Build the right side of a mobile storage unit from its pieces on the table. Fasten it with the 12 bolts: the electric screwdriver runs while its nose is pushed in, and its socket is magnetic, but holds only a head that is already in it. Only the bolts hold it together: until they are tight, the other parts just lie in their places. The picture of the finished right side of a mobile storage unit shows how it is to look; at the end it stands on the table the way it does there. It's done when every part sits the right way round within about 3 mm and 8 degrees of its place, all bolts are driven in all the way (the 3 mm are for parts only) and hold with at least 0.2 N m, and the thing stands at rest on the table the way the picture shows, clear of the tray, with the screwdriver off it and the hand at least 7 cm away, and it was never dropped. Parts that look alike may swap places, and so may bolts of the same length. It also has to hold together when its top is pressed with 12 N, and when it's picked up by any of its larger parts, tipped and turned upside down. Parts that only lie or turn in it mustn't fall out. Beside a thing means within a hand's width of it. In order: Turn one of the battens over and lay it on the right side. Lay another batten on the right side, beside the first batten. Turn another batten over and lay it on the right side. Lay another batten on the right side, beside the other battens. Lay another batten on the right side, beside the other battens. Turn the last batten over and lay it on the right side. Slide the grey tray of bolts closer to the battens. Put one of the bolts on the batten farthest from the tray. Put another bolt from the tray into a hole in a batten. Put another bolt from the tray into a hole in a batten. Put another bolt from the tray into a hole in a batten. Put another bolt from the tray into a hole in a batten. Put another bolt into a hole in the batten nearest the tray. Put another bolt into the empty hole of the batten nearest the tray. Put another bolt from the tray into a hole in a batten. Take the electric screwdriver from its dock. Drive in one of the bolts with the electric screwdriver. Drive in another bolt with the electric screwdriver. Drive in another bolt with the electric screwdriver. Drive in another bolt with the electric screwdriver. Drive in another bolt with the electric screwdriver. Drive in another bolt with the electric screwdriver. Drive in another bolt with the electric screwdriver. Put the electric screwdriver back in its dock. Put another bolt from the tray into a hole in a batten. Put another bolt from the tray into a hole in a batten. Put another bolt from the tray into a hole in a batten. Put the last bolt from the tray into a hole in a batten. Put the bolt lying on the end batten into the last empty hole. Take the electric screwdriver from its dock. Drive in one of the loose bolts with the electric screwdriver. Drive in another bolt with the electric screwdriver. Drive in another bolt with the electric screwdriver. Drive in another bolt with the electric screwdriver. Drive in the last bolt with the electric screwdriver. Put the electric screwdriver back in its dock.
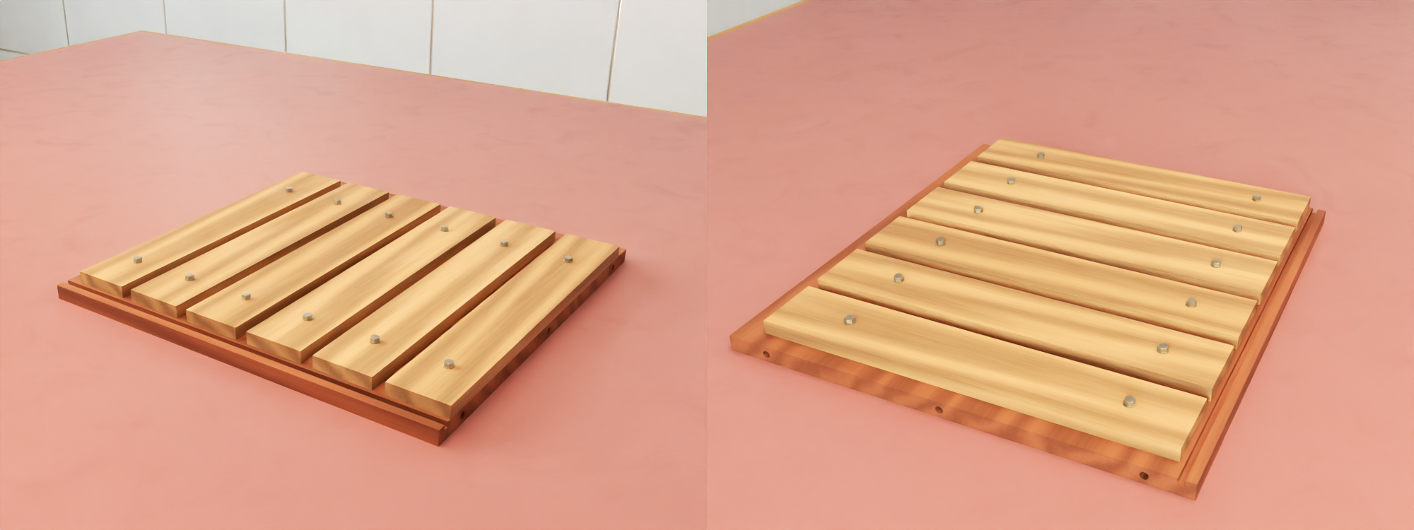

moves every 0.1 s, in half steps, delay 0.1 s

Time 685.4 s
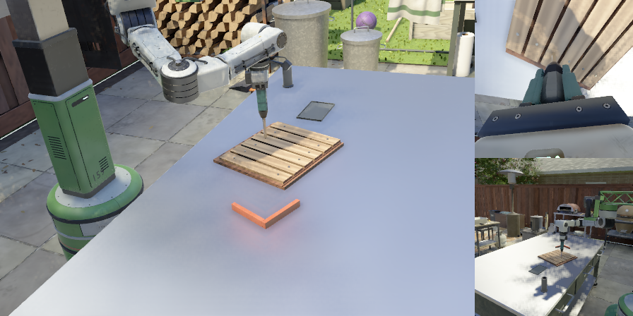C530 R503670614500600500493500400031e450617550

hold
hold
hold
R498508501
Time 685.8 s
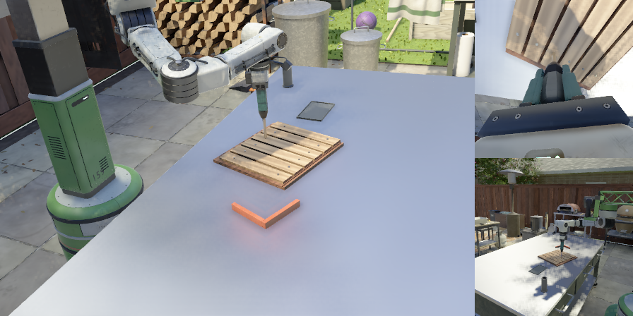C530 R503670614500600500493500400031e450617550

hold
hold
R500508500
hold
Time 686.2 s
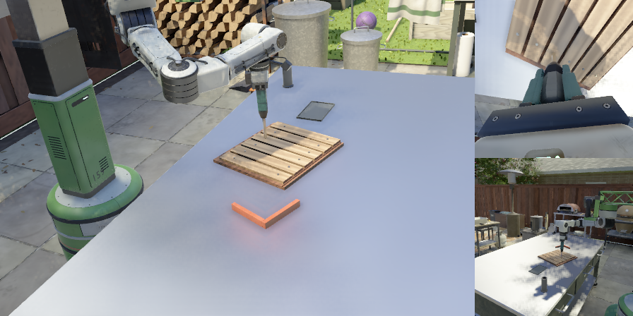C530 R503670614500600500493500400031e450617550

hold
R498508501
hold
hold
